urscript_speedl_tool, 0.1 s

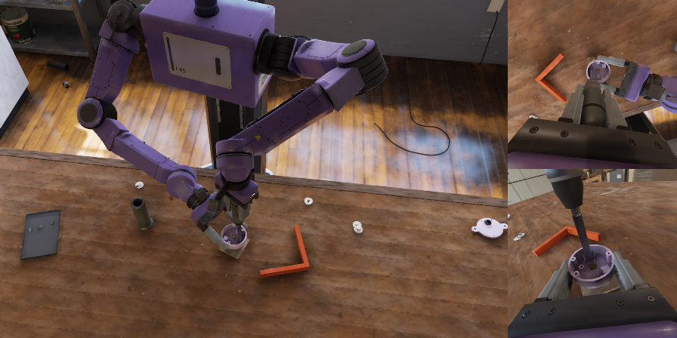R -59 1121 650, 69 35 -63, -67 0 -74, 68. L -42 973 639, 0 100 0, -75 0 66, 31. Base. Camera 1923, 0 79 62, 100 0 0

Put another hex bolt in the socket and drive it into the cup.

speedl(in_tool([0.000, 0.000, 0.000, 0.00, 0.00, 0.00]), a=5) # right
rq_move(89) # right
speedl(in_tool([-0.001, 0.000, -0.050, 0.00, 0.00, 0.00]), a=5) # left
rq_move(252) # left
set_base([0.000, 0.000, 0.00])
